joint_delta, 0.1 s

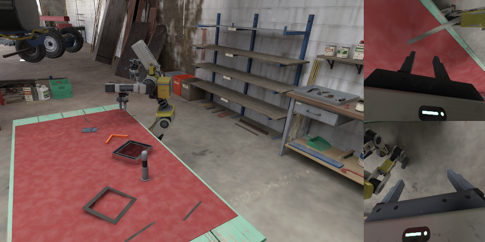R joints 135 84 -111 126 -72 107 -1, 300 -340 240, 0 0 -100, 71 -71 0, 110. L joints 95 28 -105 124 -91 86 -24, 310 99 76, -2 16 -99, -87 48 9, 46. Torso joints 336. Base. Camera -336 2150 894, 4 -91 -40, -100 -6 3

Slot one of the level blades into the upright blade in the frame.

L497462499494511523684500 B500500500
